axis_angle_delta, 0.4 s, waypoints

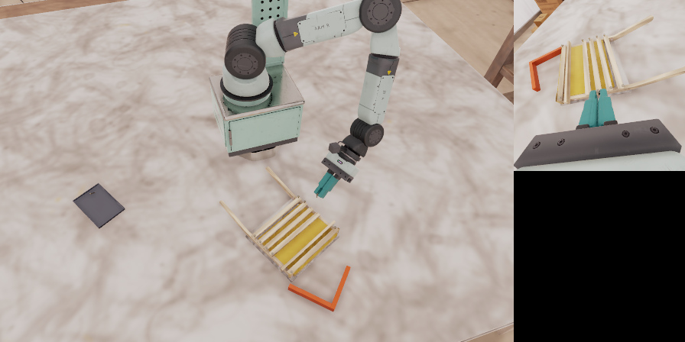R 332 100 81, 33 -70 -63, -91 -41 -2, 6. Camera 901 -280 1010, -59 19 -78, 30 95 0

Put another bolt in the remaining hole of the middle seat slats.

position: 0.0 0.2 -1.6; rotation: -0.66 0.51 0.56 1.5; gripper: 0.5
